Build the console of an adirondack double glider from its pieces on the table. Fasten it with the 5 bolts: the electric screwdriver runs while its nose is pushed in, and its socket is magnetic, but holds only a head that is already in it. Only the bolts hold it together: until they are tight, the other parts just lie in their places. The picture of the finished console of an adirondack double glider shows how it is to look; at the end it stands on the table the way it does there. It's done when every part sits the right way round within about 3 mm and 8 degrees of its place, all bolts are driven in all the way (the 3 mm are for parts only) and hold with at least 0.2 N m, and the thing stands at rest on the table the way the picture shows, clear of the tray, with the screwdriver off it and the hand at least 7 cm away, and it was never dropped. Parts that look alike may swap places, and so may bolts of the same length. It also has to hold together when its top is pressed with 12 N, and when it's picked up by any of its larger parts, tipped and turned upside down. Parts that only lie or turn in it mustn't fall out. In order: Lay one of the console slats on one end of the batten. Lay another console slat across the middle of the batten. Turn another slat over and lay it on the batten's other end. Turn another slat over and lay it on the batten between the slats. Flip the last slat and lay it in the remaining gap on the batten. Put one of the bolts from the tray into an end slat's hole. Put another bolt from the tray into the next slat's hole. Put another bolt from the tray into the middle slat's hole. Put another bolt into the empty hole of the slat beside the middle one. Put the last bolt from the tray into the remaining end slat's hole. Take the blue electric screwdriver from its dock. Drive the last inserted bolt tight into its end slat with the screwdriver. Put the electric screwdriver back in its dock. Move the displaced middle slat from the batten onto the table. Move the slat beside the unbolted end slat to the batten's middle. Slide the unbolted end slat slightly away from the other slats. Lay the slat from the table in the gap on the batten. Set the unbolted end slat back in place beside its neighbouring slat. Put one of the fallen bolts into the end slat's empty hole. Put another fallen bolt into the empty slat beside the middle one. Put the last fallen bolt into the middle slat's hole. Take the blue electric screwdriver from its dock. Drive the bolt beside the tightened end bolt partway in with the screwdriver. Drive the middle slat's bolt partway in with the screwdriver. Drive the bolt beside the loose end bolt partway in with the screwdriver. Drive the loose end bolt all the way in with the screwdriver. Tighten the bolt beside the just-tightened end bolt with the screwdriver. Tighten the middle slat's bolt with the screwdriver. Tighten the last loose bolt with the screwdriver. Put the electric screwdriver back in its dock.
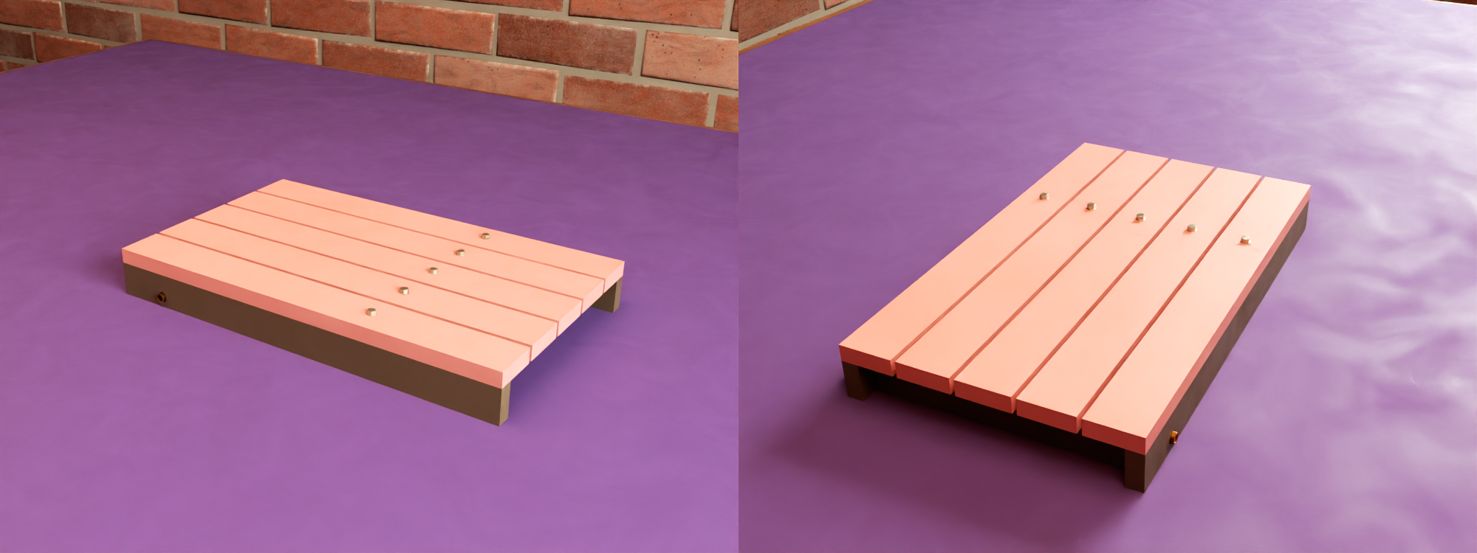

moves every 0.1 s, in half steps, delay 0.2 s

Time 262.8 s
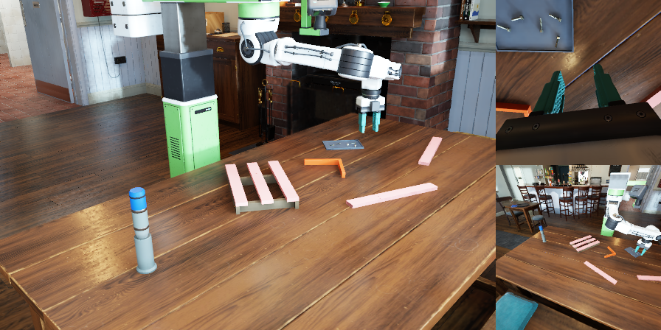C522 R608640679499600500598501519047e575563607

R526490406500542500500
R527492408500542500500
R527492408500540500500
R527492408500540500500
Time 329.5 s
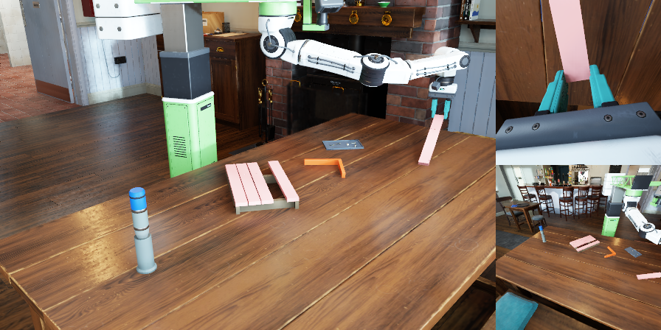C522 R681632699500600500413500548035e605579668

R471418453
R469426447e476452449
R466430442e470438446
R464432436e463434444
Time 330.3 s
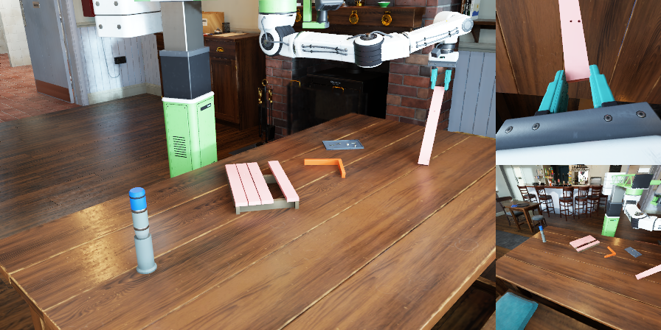C522 R669599676500600500412500548034e594558646

R461470430
R460476429
R458482427e448474466
R456484424e445466469
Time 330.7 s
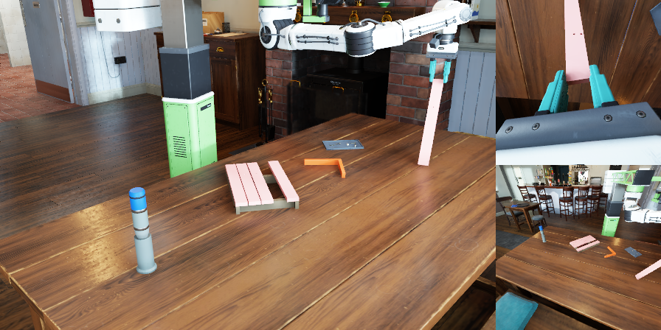C522 R661590661500600501412500548034e584548636

R454486423
R456490424
R456496427
R457500426
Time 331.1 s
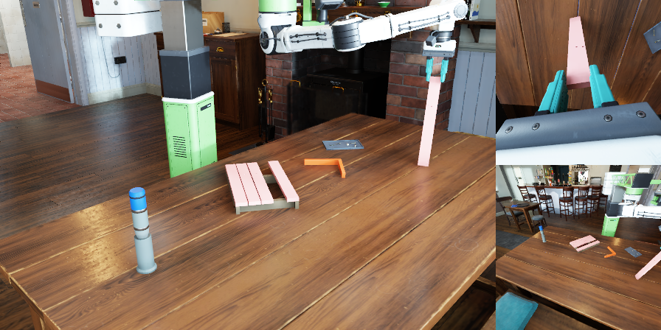C522 R652586645500600500412500548035e573544628

R459506424
R457514426
R454522423
R452526420
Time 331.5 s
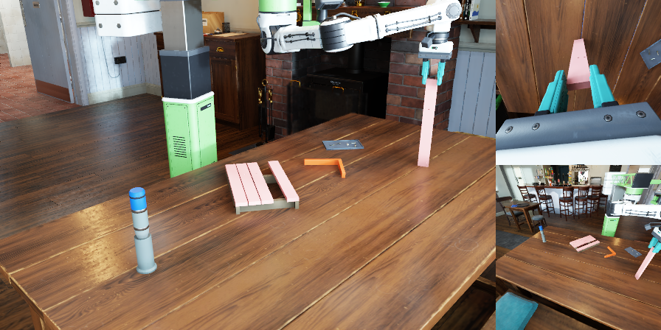C522 R643586629500600501412500548035e562543622

R452532417
R453538415
R455542417
R456546421
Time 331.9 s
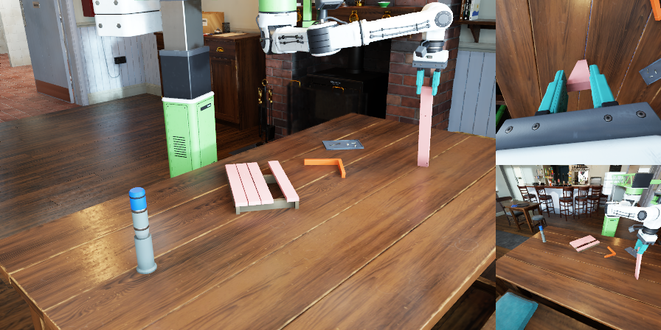C522 R633591612500600501412500548035e552546618

R456548424
R456550424
R457554426e479534495
R461556430
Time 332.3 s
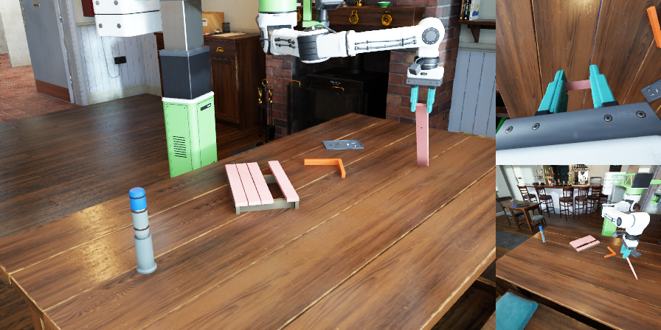C522 R624600595500600501413500548035e545551615

R464558433
R466564436
R468576443
R471582450
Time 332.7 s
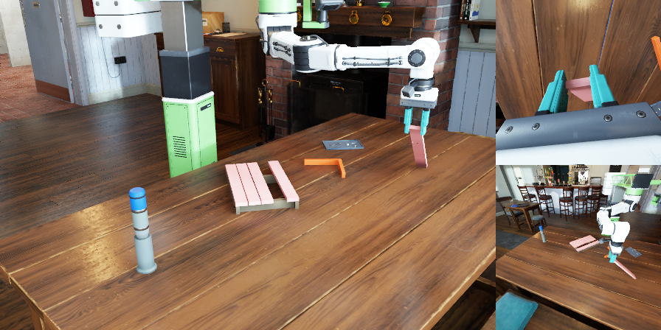C522 R615613579500600501412499548034e542557615

R474582456
R478588463
R483588469
R490586480
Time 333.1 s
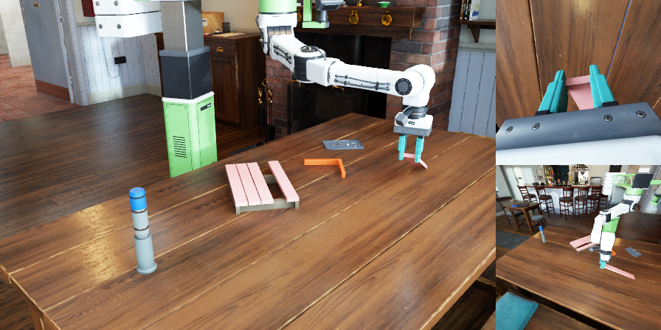C522 R609630568500600501412499548034e543566616

R492580485
R495570491e518542511
R496560496
R499544499
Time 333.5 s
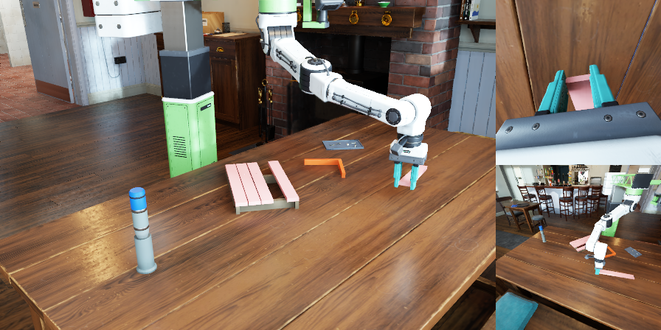C522 R606649563500600501413499548034e548575618

R500524500500500500514
R500514500500500500512
R500504500
hold
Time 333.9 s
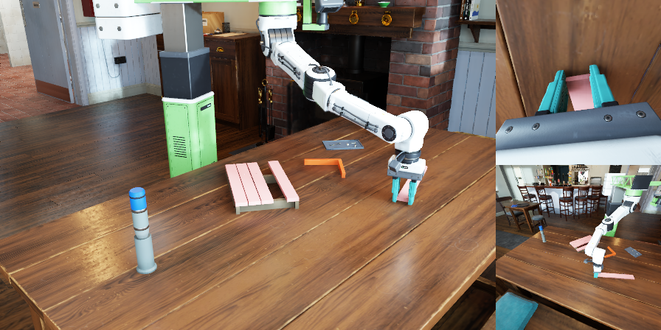C522 R606659562500600501413500549035e551581620

hold
hold
hold
hold
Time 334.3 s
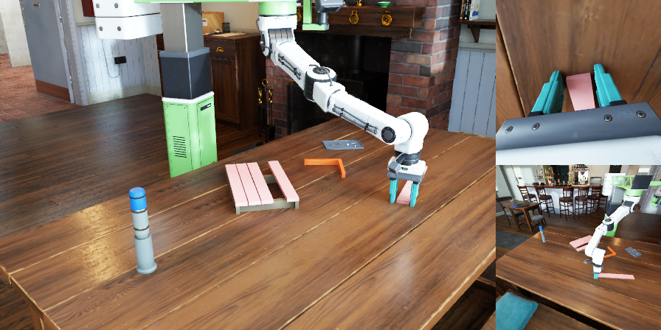C522 R606659562500600501413500549047e551581620

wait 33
R501496501
R501490501
R504480507
R508472517
R515466529
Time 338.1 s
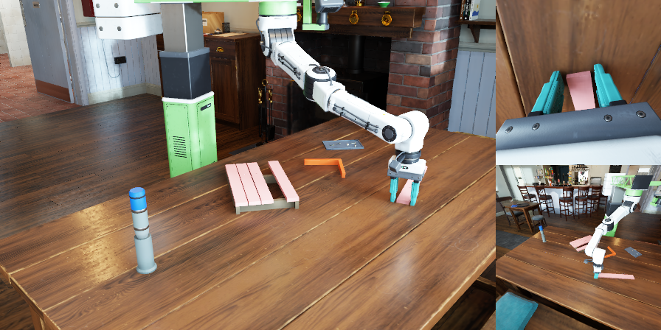C522 R606658563500600501413500548047e551580620

R525462542
R532466557
R539474567
R540486571
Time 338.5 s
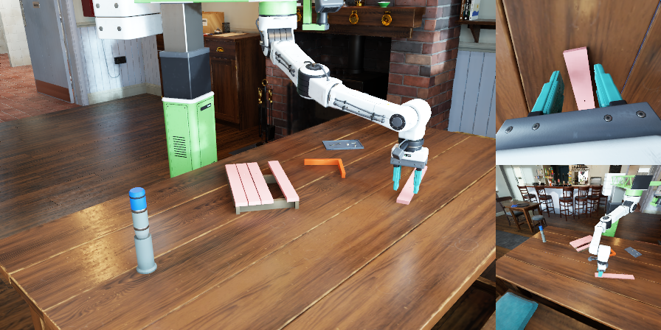C522 R610651570500600500413500548047e545577618

R539494570
R535502563
R530504557
R523506544
